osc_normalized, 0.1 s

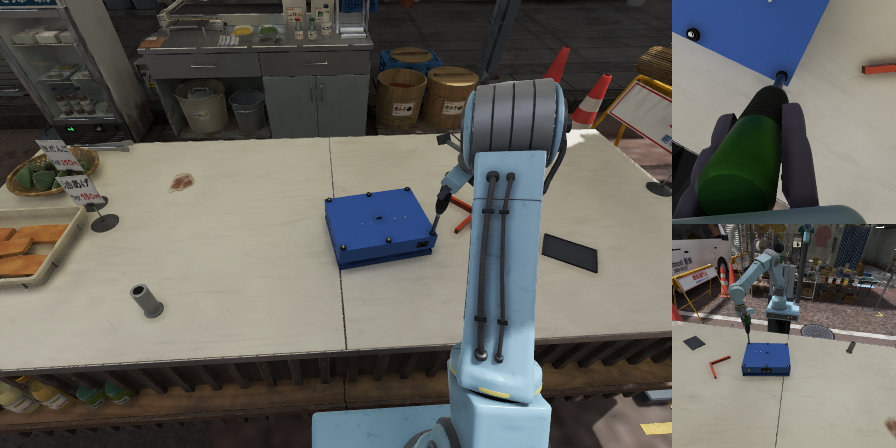R 640 -144 250, 23 24 -94, 71 -70 0, 30. Base. Camera 20 180 775, 69 -4 -72, -6 -100 0

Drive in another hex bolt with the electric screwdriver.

[0.000, 0.000, 0.000, 0.000, 0.000, 0.000, 1.00, 0.000, 0.000, 0.000]
